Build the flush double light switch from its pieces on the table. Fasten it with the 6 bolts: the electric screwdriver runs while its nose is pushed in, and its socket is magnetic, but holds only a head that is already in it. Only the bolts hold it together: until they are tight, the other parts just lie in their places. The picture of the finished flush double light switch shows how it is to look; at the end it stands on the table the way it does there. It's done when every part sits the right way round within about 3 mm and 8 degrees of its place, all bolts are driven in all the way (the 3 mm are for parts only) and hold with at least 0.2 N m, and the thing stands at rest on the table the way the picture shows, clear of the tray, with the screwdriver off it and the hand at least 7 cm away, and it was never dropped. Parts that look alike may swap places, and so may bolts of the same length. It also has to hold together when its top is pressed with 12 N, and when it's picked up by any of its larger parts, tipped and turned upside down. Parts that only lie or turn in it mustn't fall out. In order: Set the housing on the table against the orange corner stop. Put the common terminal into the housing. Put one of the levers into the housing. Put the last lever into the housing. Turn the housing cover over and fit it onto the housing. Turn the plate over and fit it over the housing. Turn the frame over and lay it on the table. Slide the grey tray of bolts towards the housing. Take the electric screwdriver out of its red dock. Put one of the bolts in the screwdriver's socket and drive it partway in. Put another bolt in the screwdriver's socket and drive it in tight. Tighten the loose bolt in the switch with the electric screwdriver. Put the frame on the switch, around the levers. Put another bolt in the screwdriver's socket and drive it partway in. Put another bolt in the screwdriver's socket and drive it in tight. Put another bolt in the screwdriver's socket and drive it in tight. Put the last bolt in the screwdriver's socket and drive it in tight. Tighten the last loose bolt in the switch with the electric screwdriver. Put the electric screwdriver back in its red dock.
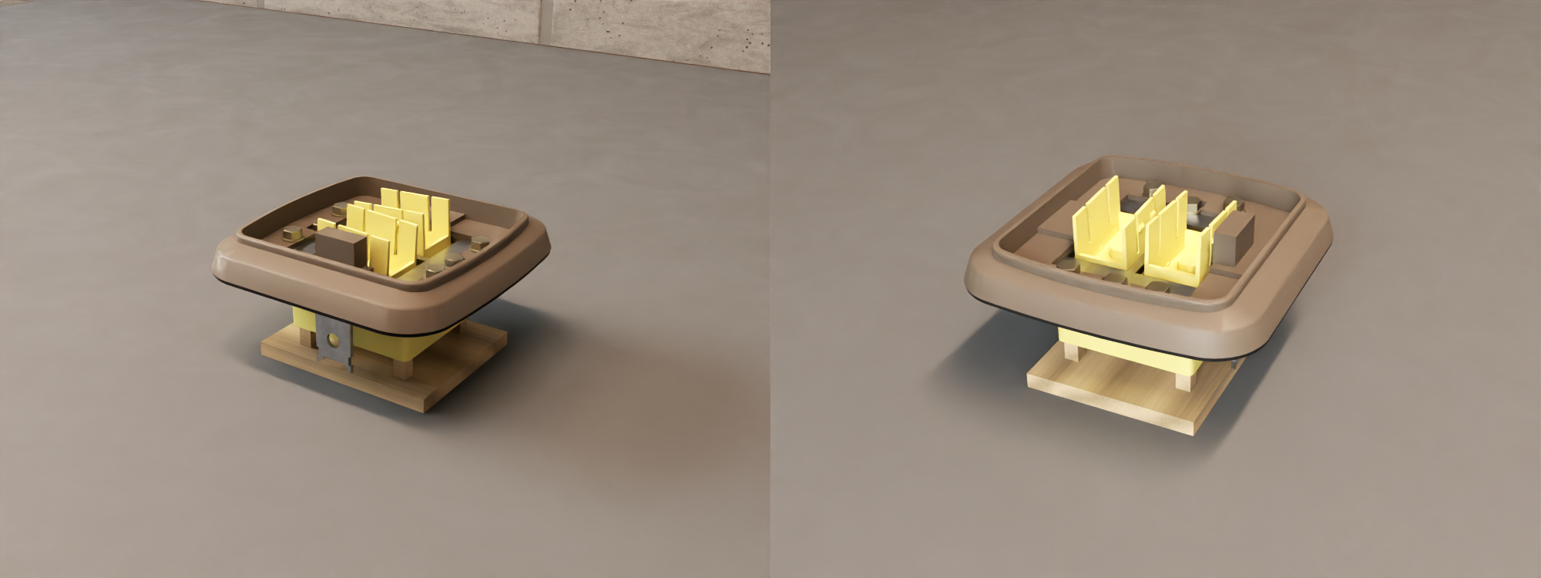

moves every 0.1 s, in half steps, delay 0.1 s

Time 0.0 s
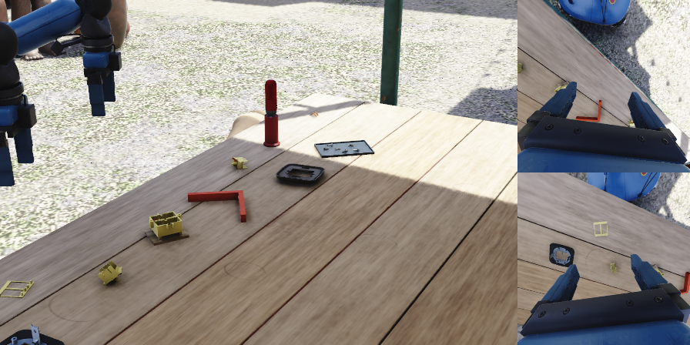C523 R387624547500600500504500600094e312591550 L409624639499600501503499600094e334588654

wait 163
B501504498
B502510494
B503518489
B505526484
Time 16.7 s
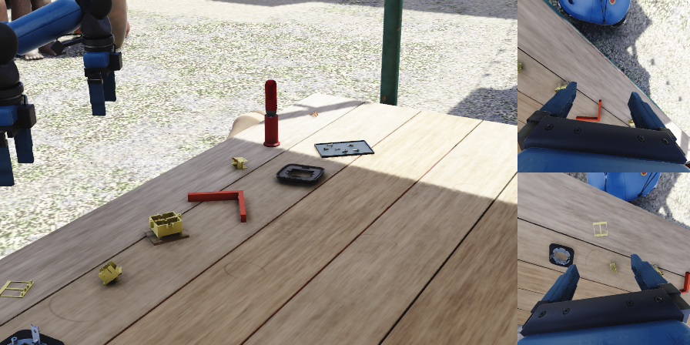C523 R387624548500600500505500600094e312591552 L410624639499600501504499600094e335588655

R501498507 B507534480
B508540476
B509546472
B511551468
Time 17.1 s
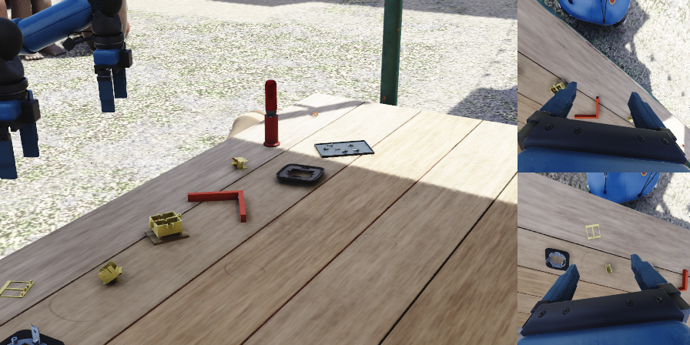C523 R387624557500600500511500599094e312591565 L415624646499600501510499599094e341588666

B513555465
B513559463
B514563461
L501500503 B514565460
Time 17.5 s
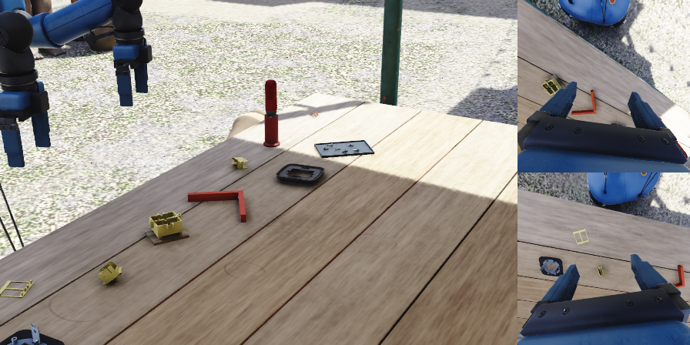C523 R388624572500600500523500597094e315591593 L427624658499600501522499597094e358588689

B515566460
B515566459
B515565459
B514564460
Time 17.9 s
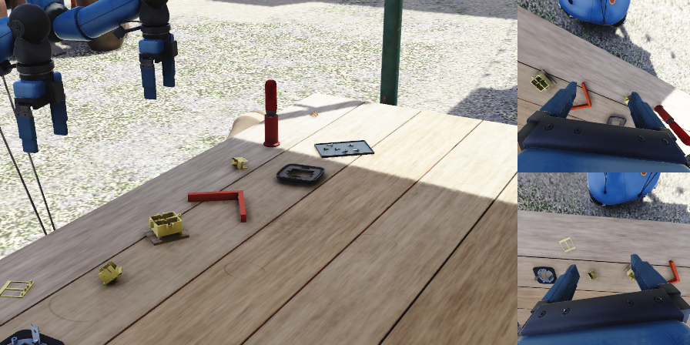C523 R391624587500600499533500594094e320591612 L439624668499600501533500594094e372588704

B513562462
B512557465
B512554467
B511549470
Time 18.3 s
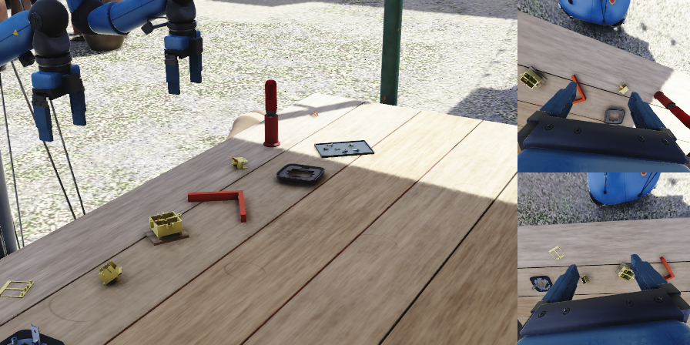C523 R396624602500600499544500590094e328591636 L453624677499600501544500590094e391588721

B509543473
B507536477
B506529482
B504523486
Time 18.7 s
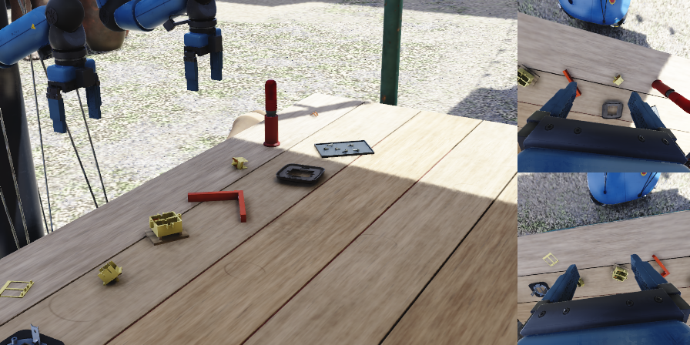C523 R401624613500600499552501586094e336591651 L464624682499600501551500586094e405588731

B503515491
B501507496
hold
hold
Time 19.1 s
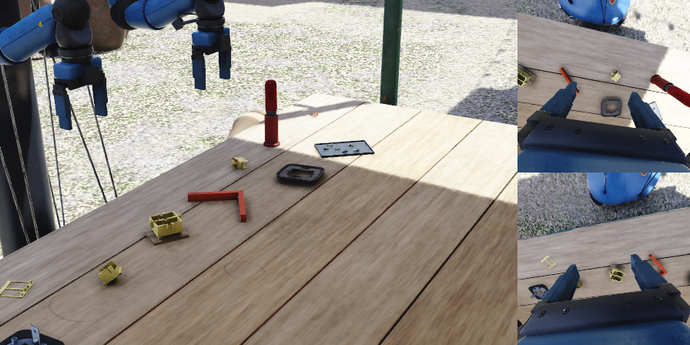C523 R403624616500600499554501584094e339591657 L468624684499600501554500584094e411588734

hold
hold
hold
hold
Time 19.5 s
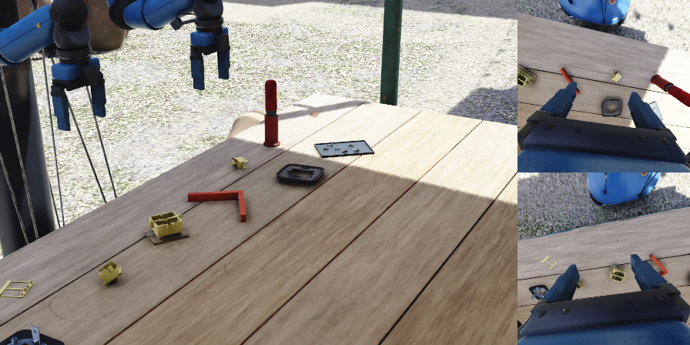C523 R402624616500600500554500584094e339591657 L467624683500600501554499584094e410588734

hold
hold
hold
hold
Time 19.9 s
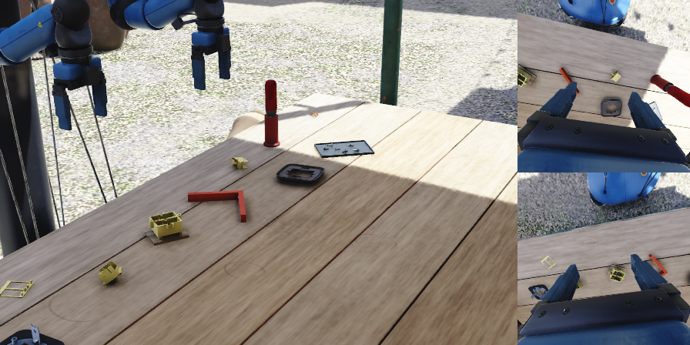C523 R402624616500600499554500584094e339591657 L468624683500600501554500584094e410588734

hold
hold
hold
hold
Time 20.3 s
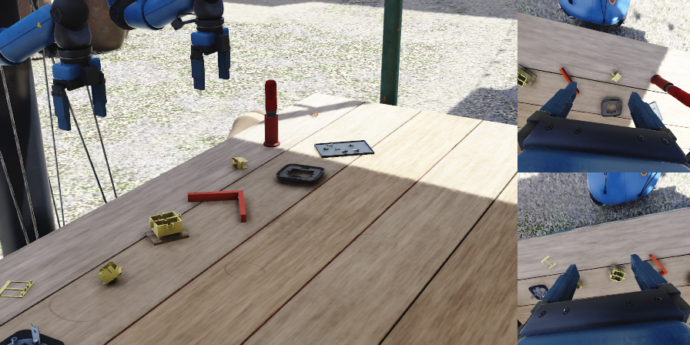C523 R402624616500600500554500584094e339591657 L468624683500600501554499584094e410588734

hold
hold
hold
hold
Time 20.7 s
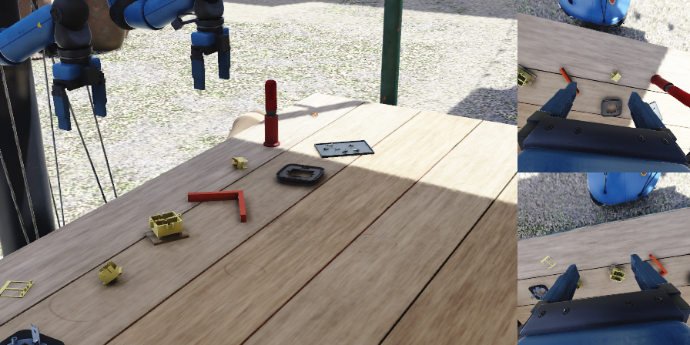C523 R402624616500600500554500584094e339591657 L467624683500600501554499584094e410588734

hold
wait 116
R500502500 L500502500
R500510500e500510500 L500510500e500510500
R500522500e500524500 L500522500e500524500
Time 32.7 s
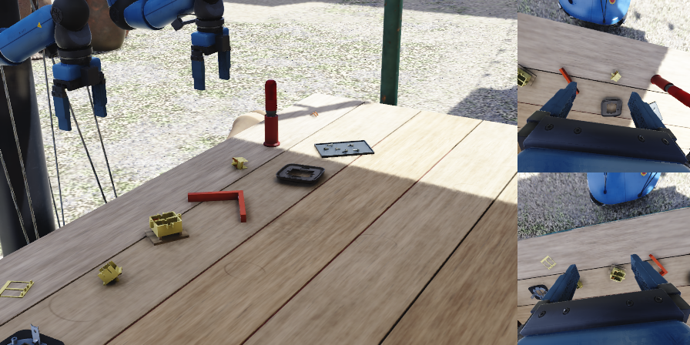C523 R402624616500600499554500584094e339591657 L468624683500600501554499584094e410588734

R500532500e500536500 L500532500e500536500
R500542500e500544500 L500542500e500544500
R500550500e500554500 L500550500e500554500
R500558500e500562500 L500558500e500562500
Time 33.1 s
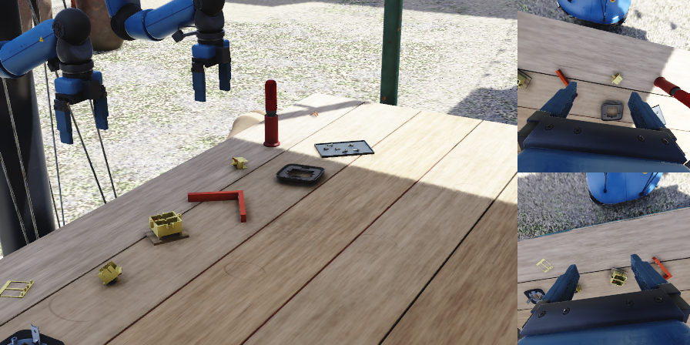C523 R402633616500600500554500584094e339598657 L468633683500600501554499584094e410595734

R499564502e501572498 L499564502e501572498
R499566502e503582499 L499568502e503582499
R500566500e506594496 L500568500e504592495
R500566500e507602494 L500566500e507600494
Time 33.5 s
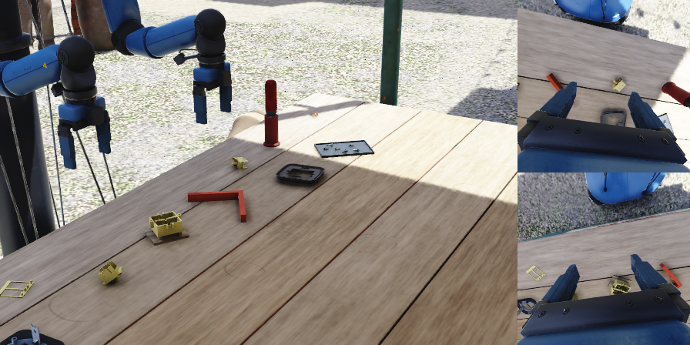C523 R402649616500600500554500584094e338611658 L468650683500600501554499584094e409608735

R498564499e509610495 L498562499e508608493
R498556499e510614493 L500554500e509610491
R499548502e512612492 L500548500e511610490
R499538502e512608492 L499538502e511604490
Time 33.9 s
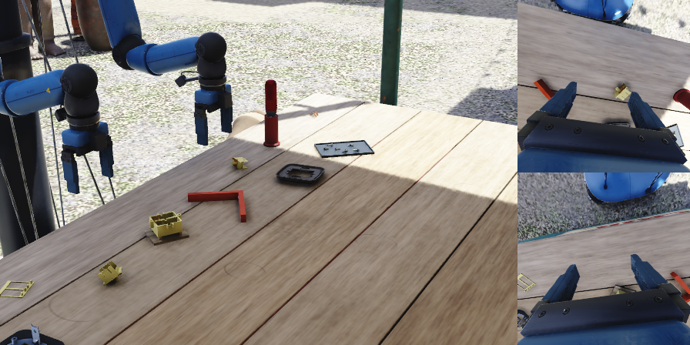C523 R402661616499600500554500584094e337618658 L468661683500600501554499584094e409615736

R497526501e512596492 L499526502e511594490
R497514501e512582492 L500516500e511578490
Re512560492 Le511558490
R500500500e510540493 Le508538493
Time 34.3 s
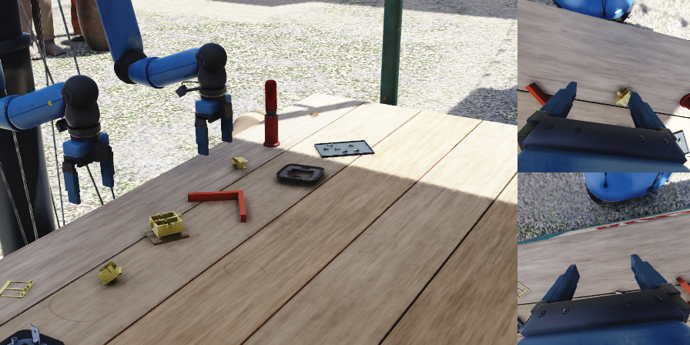C523 R402666616500600500554500584094e338631657 L468666683500600501554499584094e410628735

hold
hold
hold
hold
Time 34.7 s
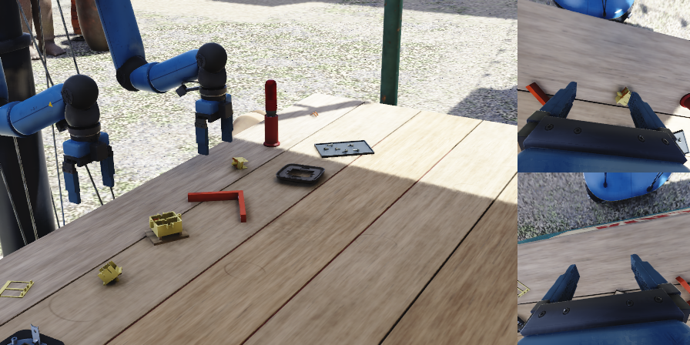C523 R402666616500600500554500584094e339633657 L468666683500600501554499584094e410630734

hold
hold
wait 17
R503500499500498500488
R511498496501492498500 L500498500497500497500
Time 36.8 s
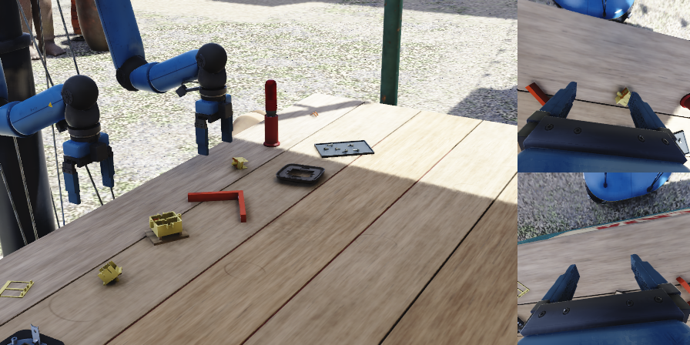C523 R402666616500600500554500584094e339633657 L468666683500600501554499584094e410630734

R522496490499484497500 L503498499495500491500
R541492484498472495500 L503500499494500489500
R557490476499460493500 L503500499493500490500
R572488469500450491500 L503500499494500493500
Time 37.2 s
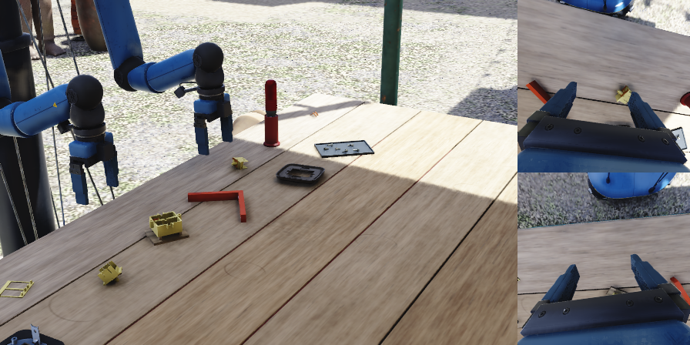C523 R409665613503600499539499592094e345632653 L468666683506600497554499584094e407631737

R581486467501444489500
R584486466501442489500
R584488466498444490500
R582486465499444488500
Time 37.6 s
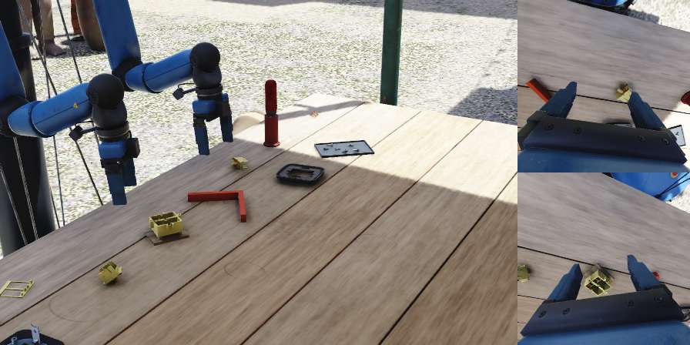C523 R425663607509600502502497600082e356630646 L468666683508600495554499584094e407631737

R574486468499448488500
R560488475500458491500
R545492483499470493500
R525496489497484497500
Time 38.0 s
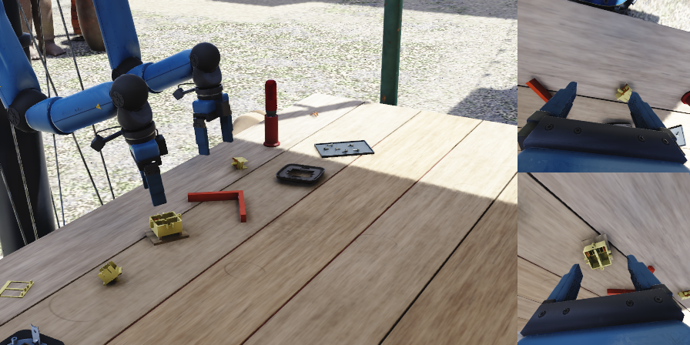C523 R442660599514599507461499592082e370623637 L468666683508600495554499584094e407631737

R511498496498492499500
hold
hold
hold
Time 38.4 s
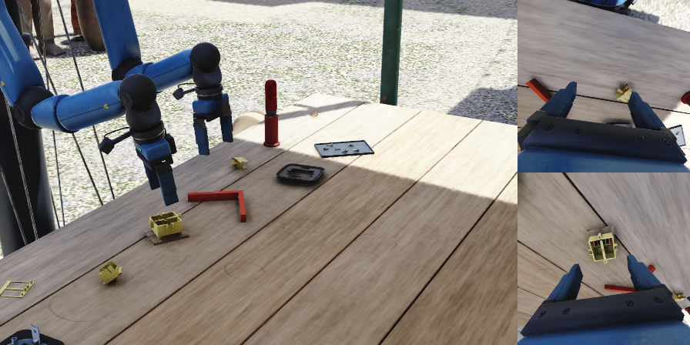C523 R445659598515599507456500590082e371622636 L468666683508600495554499584094e407631737

hold
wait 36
R500504500
R498510499
R497524501501500498500
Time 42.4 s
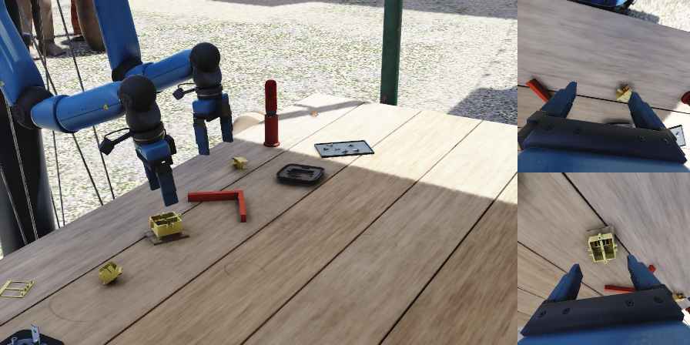C523 R445661598515599507456500590082e371622636 L468666683508600495554499584094e407631737

R497540501
R498546499
R498546499
R498538499
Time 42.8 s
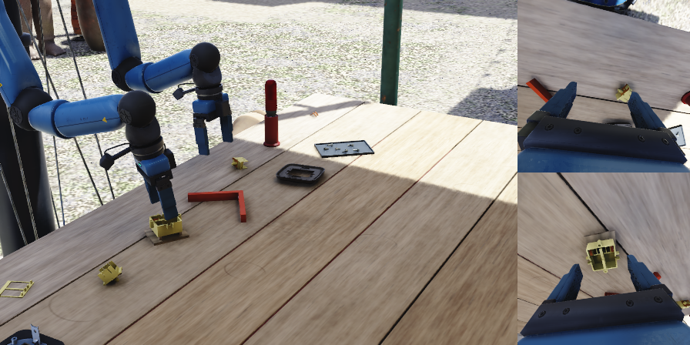C523 R444670598515599508456500590082e369623637 L468666683508600495554499584094e407631737

R500530500
R502522501
R501514503
R502508501
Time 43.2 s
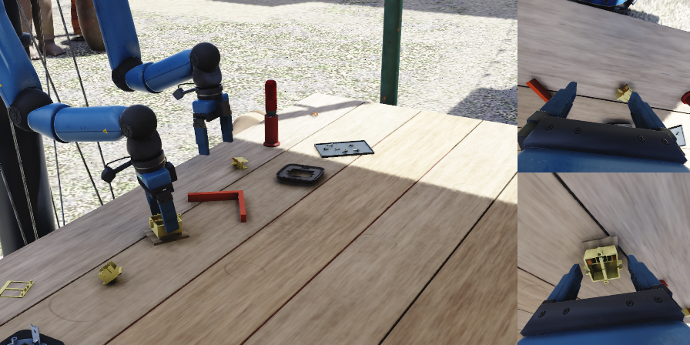C523 R444675598515599507456500590082e369623637 L468666683508600495554499584094e407631737

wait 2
R500498500500500500460
R499498502500500500460
R499500502500500500460
R500500500
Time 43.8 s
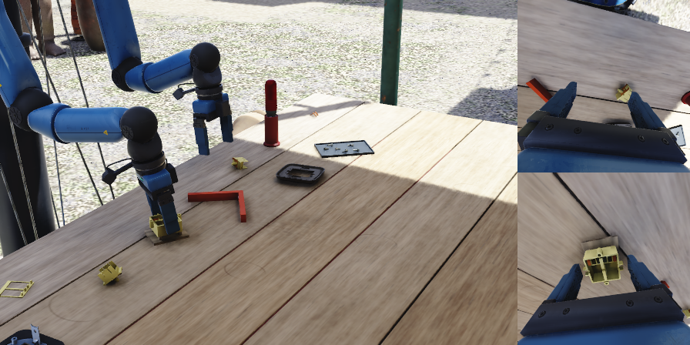C523 R445676598515599507456500590082e369623638 L468666683508600495554499584094e407631737

hold
R500498500500500500460
R500498500500500500490
R500494500500500500490
